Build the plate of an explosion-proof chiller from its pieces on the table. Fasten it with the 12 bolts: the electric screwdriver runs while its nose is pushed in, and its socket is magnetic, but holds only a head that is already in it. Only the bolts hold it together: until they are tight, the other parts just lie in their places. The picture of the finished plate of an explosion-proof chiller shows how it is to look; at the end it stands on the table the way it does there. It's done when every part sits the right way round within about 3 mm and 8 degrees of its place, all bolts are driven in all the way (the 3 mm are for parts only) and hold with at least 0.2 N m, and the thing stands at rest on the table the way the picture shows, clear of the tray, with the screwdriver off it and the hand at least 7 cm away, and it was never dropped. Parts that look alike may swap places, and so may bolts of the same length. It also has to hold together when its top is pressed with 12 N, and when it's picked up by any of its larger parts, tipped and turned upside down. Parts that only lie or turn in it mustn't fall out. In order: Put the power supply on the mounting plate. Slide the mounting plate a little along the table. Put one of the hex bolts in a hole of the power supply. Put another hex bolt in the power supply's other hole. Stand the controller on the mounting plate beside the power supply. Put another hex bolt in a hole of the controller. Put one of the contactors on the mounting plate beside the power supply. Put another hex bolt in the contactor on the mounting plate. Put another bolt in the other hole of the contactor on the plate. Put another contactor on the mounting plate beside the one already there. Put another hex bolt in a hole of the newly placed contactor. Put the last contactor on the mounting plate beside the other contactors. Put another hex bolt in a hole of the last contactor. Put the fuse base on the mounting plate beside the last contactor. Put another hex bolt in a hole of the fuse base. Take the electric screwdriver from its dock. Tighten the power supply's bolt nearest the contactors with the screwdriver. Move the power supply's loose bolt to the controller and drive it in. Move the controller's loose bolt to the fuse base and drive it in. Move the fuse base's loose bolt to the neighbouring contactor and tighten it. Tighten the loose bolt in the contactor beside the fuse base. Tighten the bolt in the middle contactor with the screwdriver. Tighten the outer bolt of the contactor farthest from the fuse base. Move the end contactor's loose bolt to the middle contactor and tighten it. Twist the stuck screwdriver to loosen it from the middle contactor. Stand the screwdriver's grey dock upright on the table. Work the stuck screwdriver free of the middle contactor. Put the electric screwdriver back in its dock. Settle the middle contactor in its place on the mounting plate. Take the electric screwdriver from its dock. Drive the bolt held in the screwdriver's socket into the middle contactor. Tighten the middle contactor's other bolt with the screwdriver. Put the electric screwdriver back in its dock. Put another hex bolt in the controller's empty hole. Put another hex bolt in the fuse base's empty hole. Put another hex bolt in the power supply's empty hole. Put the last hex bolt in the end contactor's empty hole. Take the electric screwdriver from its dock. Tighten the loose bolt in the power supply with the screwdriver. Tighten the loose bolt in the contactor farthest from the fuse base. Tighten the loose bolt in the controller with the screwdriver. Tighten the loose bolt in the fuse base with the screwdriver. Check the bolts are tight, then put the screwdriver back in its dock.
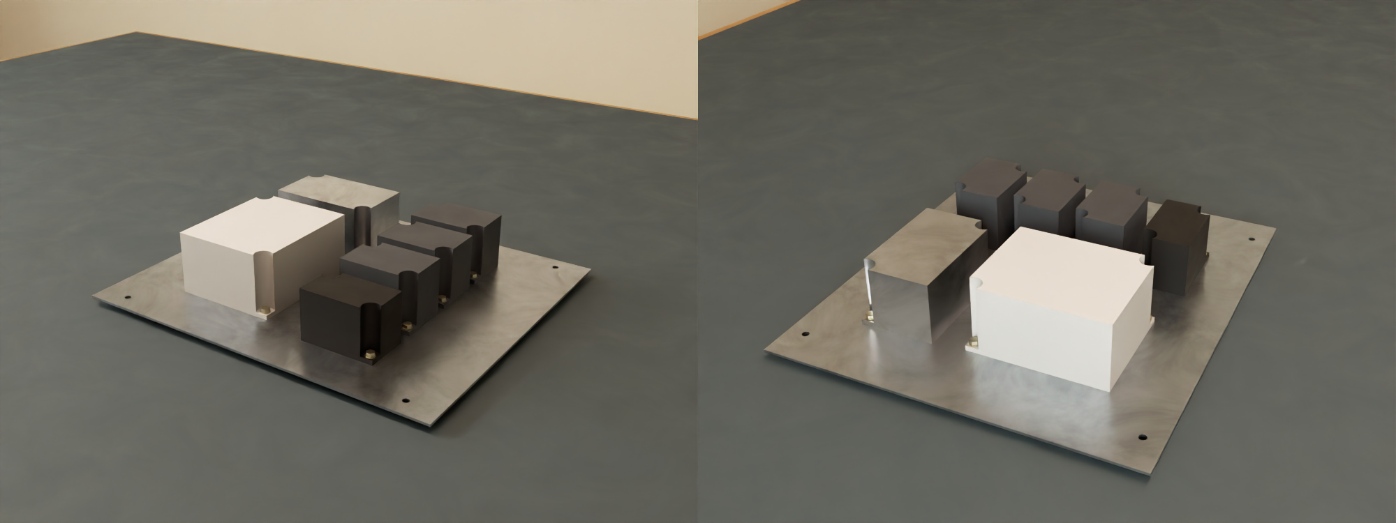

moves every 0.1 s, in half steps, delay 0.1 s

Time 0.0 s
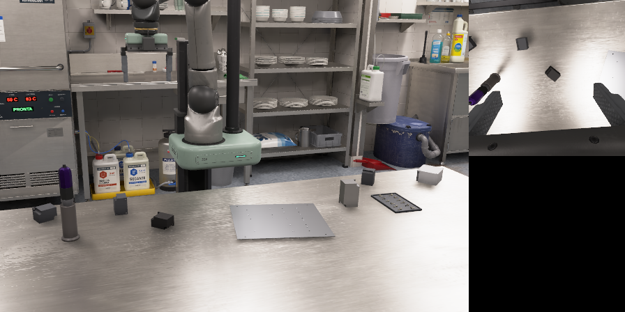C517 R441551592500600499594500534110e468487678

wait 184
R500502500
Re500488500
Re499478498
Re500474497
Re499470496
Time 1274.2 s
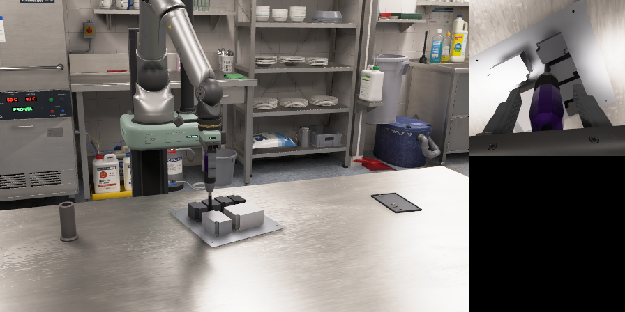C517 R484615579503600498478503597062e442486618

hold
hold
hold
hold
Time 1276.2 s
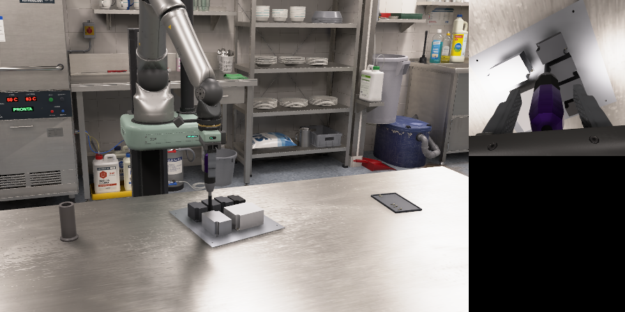C517 R484615579503600498478503597062e442486618

hold
hold
hold
hold
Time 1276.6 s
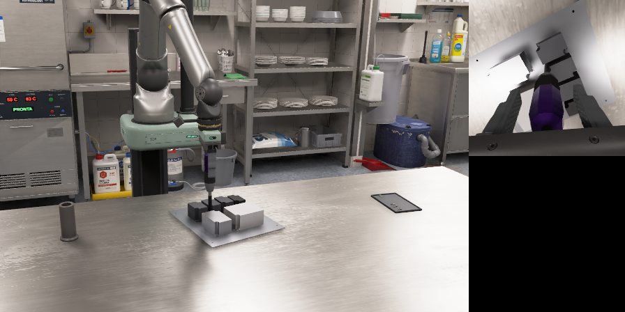C517 R484615579503600498478503597062e442486618

hold
hold
hold
hold
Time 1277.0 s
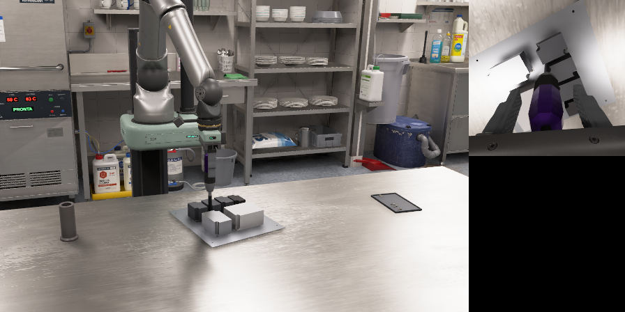C517 R484615579503600498478503597062e442486618

hold
hold
hold
hold
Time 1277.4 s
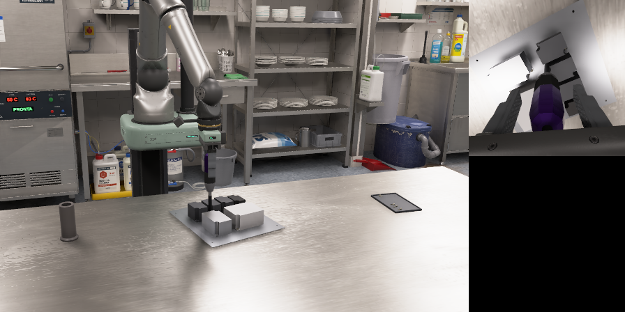C517 R484615579503600498478503597062e442486618

hold
hold
hold
hold
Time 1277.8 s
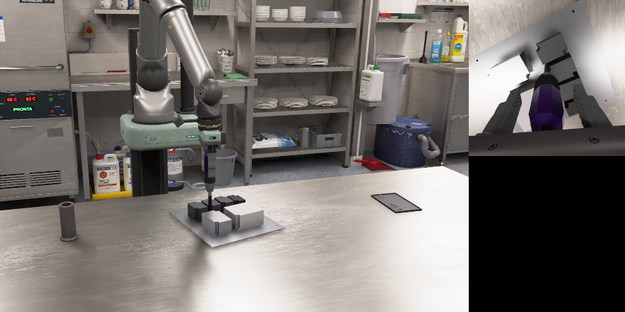C517 R484615579503600498478503597062e442486618

hold
hold
hold
hold
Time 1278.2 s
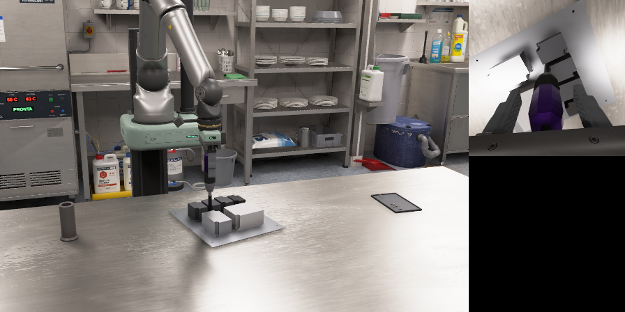C517 R484615579503600498478503597062e442486618

hold
hold
hold
hold
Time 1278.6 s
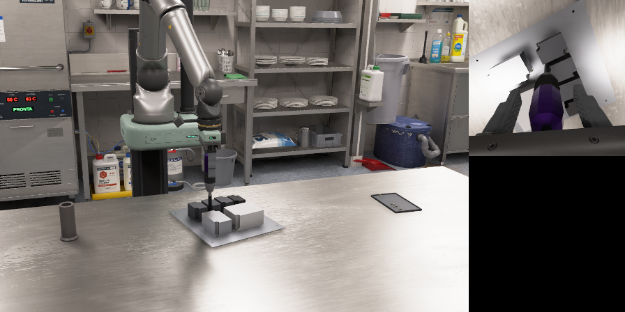C517 R484615579503600498478503597062e442486618

hold
hold
hold
hold
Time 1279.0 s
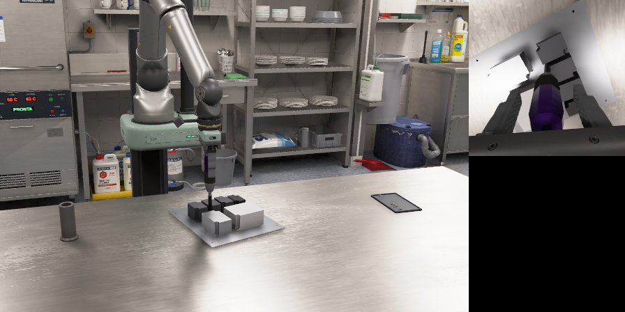C517 R484615579503600498478503597062e442486618

hold
hold
hold
hold
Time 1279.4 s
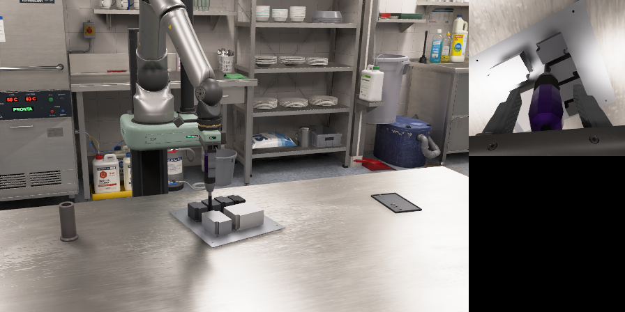C517 R484615579503600498478503597062e442486618

hold
hold
hold
hold
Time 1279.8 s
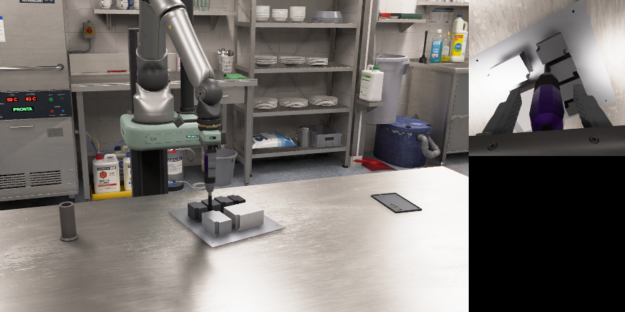C517 R484615579503600498478503597062e442486618

hold
hold
hold
hold
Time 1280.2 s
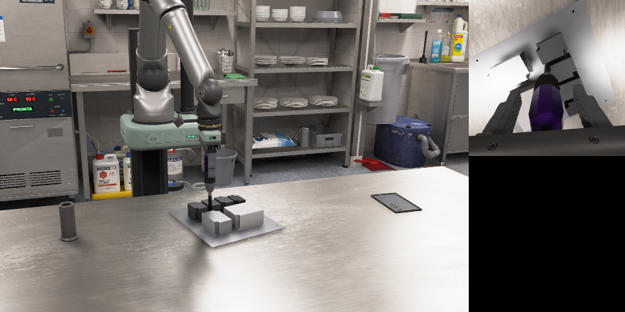C517 R484615579503600498478503597062e442486618

hold
hold
hold
hold
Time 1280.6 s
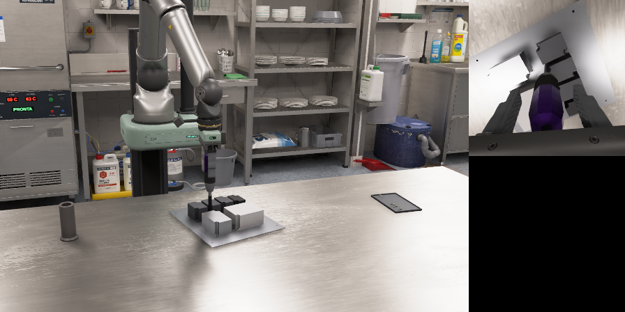C517 R484615579503600498478503597062e442486618

hold
hold
hold
hold
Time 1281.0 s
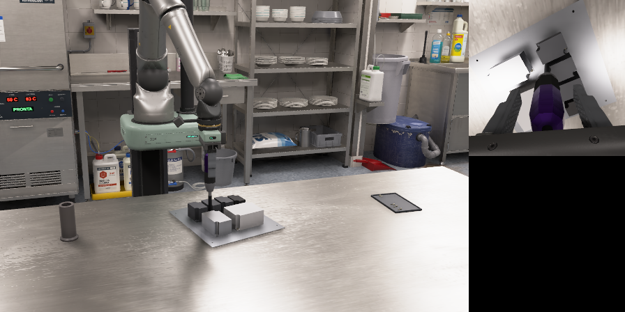C517 R484615579503600498478503597062e442486618

hold
hold
hold
hold
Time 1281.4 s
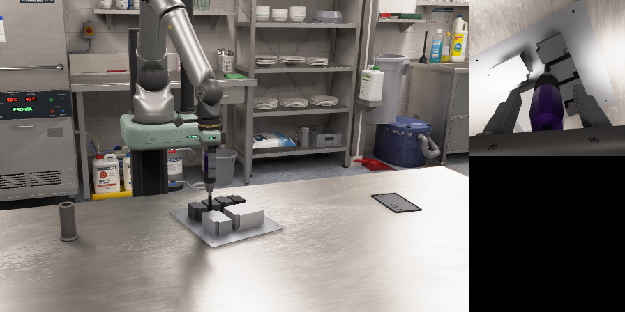C517 R484615579503600498478503597062e442486618

hold
hold
hold
hold
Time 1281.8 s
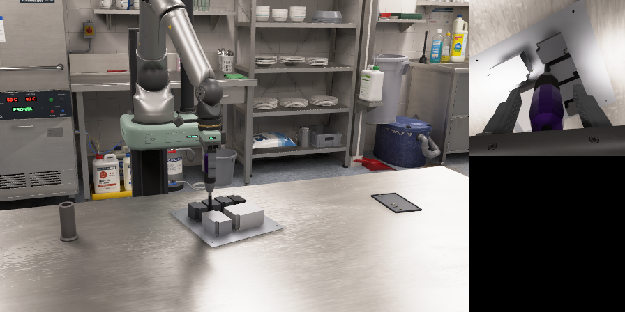C517 R484615579503600498478503597062e442486618

hold
hold
hold
hold
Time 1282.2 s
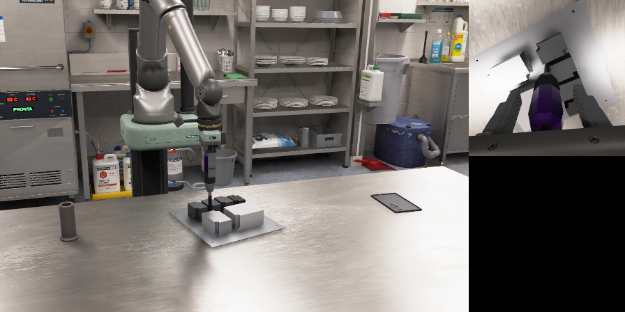C517 R484615579503600498478503597062e442486618

hold
hold
hold
hold
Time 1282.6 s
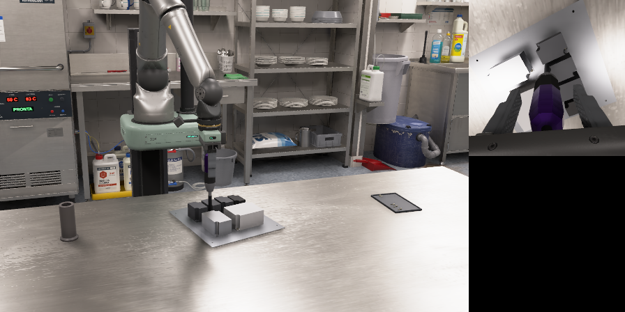C517 R484615579503600498478503597062e442486618

hold
hold
hold
hold
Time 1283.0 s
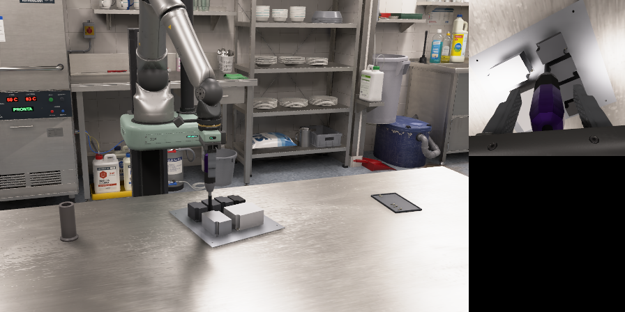C517 R484615579503600498478503597062e442486618

hold
hold
hold
hold
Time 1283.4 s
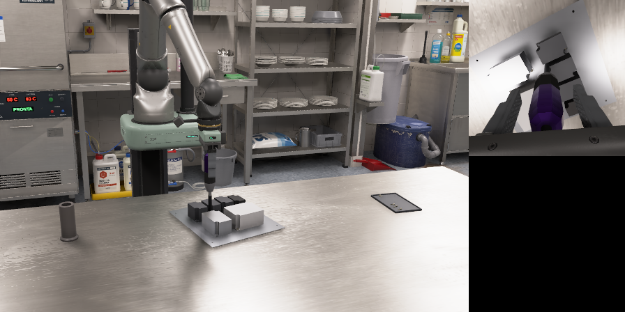C517 R484615579503600498478503597062e442486618

hold
hold
hold
hold
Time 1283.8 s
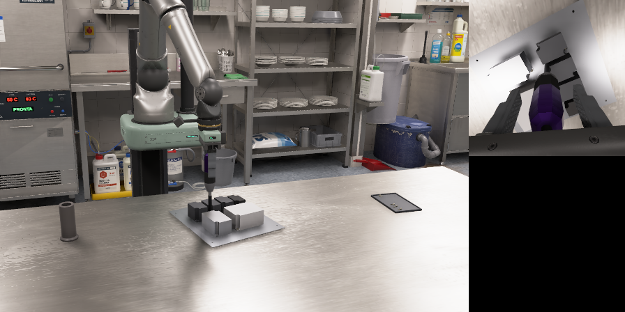C517 R484615579503600498478503597062e442486618

hold
hold
hold
hold
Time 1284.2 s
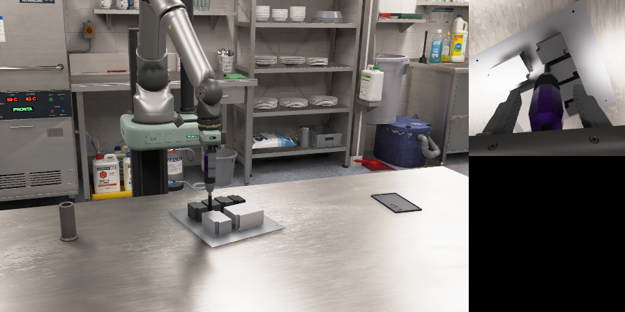C517 R484615579503600498478503597062e442486618

hold
hold
hold
hold
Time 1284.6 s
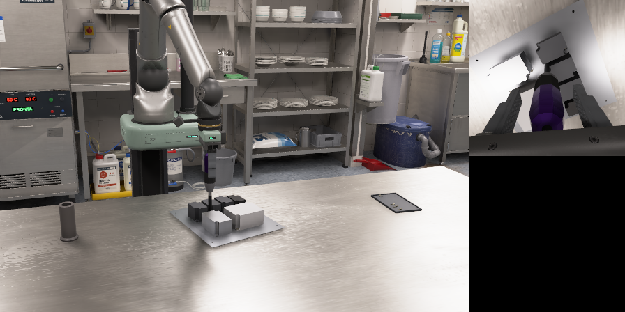C517 R484615579503600498478503597062e442486618

hold
hold
hold
hold
